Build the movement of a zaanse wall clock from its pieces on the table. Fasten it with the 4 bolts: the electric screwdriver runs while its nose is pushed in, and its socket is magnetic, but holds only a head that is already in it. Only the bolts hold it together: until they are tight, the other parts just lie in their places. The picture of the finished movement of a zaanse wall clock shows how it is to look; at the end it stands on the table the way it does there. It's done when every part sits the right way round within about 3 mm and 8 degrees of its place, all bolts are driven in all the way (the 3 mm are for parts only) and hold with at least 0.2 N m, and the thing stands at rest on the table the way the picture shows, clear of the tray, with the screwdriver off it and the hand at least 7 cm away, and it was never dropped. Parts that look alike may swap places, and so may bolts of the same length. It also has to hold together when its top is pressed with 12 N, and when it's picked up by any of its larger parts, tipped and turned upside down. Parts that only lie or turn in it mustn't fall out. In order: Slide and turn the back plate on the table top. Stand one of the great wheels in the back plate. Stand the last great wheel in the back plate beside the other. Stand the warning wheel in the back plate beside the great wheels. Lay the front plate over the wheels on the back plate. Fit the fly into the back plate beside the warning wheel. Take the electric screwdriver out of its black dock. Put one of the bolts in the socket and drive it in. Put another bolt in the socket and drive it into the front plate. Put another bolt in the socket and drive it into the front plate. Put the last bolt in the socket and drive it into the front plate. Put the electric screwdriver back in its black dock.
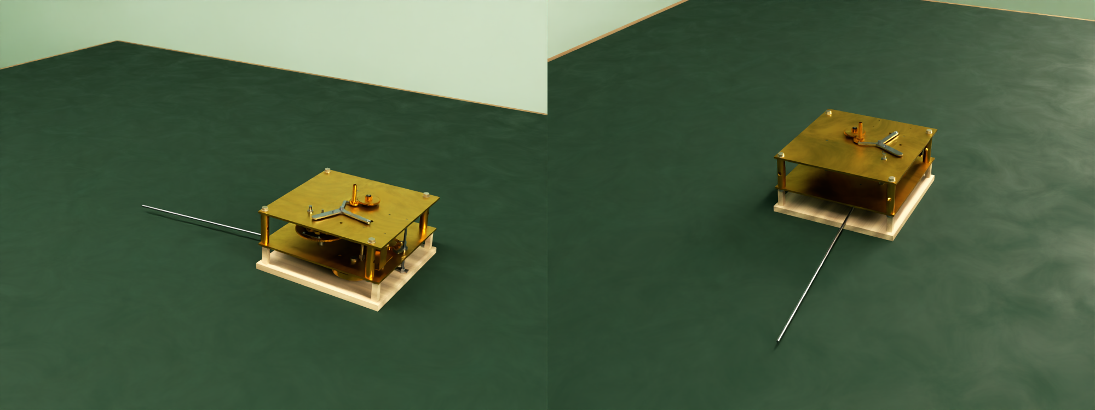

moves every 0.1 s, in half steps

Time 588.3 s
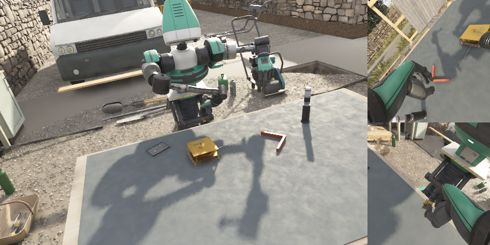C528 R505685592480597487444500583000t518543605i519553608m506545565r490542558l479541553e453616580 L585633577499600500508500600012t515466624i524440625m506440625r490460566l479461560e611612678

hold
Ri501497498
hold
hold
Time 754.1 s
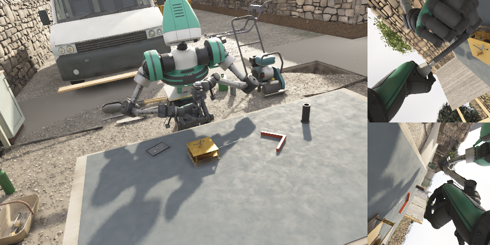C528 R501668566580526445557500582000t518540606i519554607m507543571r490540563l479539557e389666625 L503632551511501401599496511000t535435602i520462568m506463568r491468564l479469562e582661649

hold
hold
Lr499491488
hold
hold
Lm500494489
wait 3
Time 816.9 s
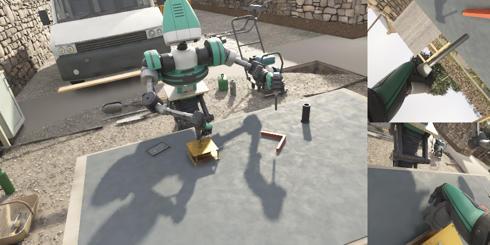C528 R496692556487599510543497590003t518534606i518560607m506544574r490540566l479539559e436642583 L611631550582501443557494582000t535435602i520462568m505463568r491468564l478469562e601647678

R490492498500510500500 Li501494489
R484486496498516500500 Lm501494489l499490486
R478480497498522500500
R469472492498530500500
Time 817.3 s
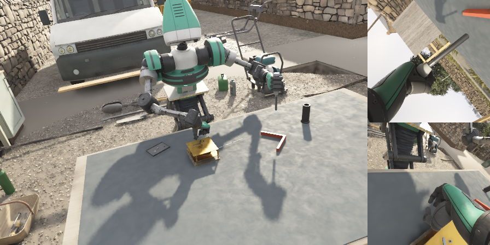C528 R493689555488599511554497584003t518534606i518560607m506544574r490540566l479539559e430642583 L611631550582501443557494582000t535435602i520462568m506463568r491468564l478469562e601647678

R466470489496536501500
R462466488496538501500 Lt499494495
R462466488496540499500
R462464488498540500500 Lr499491490
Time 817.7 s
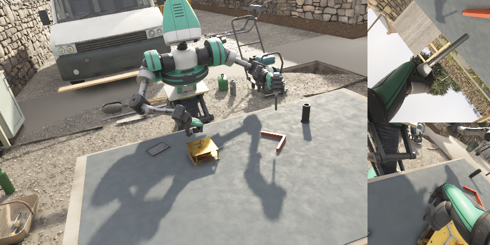C528 R486682552491599510575500566003t518534606i518560607m506544574r490540566l479539559e417643585 L611631550582501443557494582000t535434601i520462568m506463568r491468564l478469562e601647678

R461464490498540501500e434490514
R459462490496540501500 Lt499494497m500494488
R459462490496540501500
R459462490498540500500
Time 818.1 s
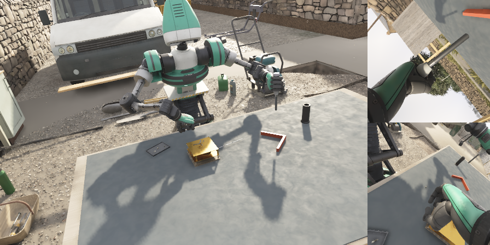C528 R478675550493599510591502542003t518534606i518560607m506544574r490540566l479539559e403641588 L611631550582501443557494582000t535435602i520462568m506463568r491468564l478469562e601647678

R461464490498540500500
R462464488496540499500
R461466490496540501500
R461466490496540501500 Lm499494489
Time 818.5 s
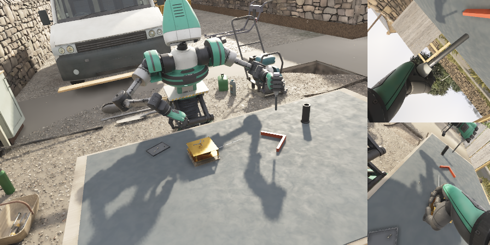C528 R470668547496600509599503515003t518534606i518560607m506544574r490540566l479539559e392638593 L611631550582501443557494582000t535435602i520462568m506463568r491468564l478469562e601647678

R462466488498540501500
R460466488498540500500 Lt498494496
R462464488496540499500
R461466490496540501500
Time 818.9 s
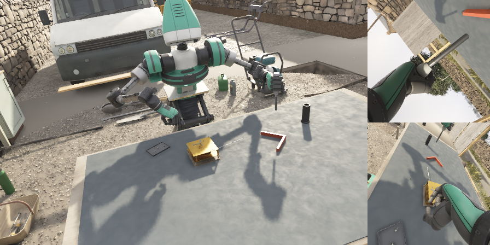C528 R462661545498600507599503486003t518534606i518560607m506544574r490540566l479539559e383634598 L611631550582501443557494582000t535435602i520462568m505463568r491468564l478469562e601647678

R461466490496540501500
R462466488496540501500 Lm500494489r500491489
R463466491496540501500
R464466489496540501500
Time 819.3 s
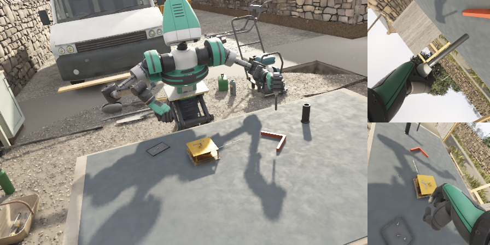C528 R454654542499600504591503458003t518534606i518560607m506544574r490540566l479539559e376629604 L611631550582501443557494582000t535435602i520462568m505463568r491468564l478469562e601647678

R464466489498540501500 Ll500490486
R462464488498540500500
R462464488496540499500 Lr499491489
R461466490496538501500
